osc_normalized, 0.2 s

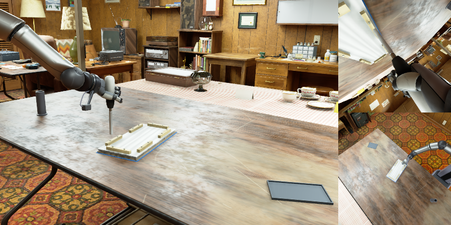R 509 -623 183, 73 -66 -20, 57 74 -37, 0, tips 31 55 86, 17 30 60, 5 29 62, -7 25 59. Base. Camera -271 -1397 438, 77 58 -27, 60 -80 1

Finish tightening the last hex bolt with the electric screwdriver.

[-0.018, -0.006, -0.001, 0.000, 0.000, 0.000, 1.00, 0.000, 0.000, 0.000, 0.000, 0.000, 0.000, 0.000, 0.000, 0.000, 0.000, 0.000, 0.000, 0.000, 0.000, 0.000]
